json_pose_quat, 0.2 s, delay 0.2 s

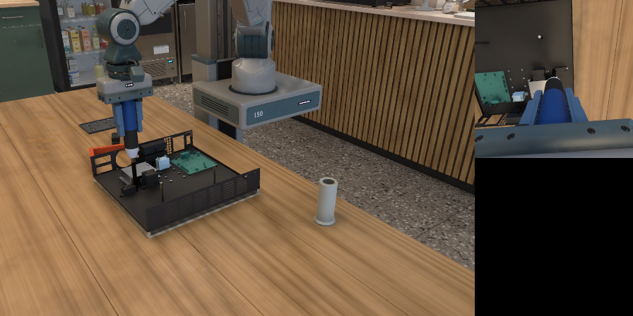R 270 -526 941, 0 -1 -100, 2 -100 1, 33. Base. Camera 1146 -868 1304, -72 54 -43, 59 81 0
{"arm": {"position": [0.270, -0.526, 0.941], "rotation": [0.003, 1.000, 0.012, 0.002], "gripper": 0.033}, "base": [0.000, 0.000, 0.000]}

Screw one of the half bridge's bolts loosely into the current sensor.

{"arm": {"position": [0.270, -0.525, 0.944], "rotation": [0.004, 1.000, 0.012, 0.002], "gripper": 0.023}}
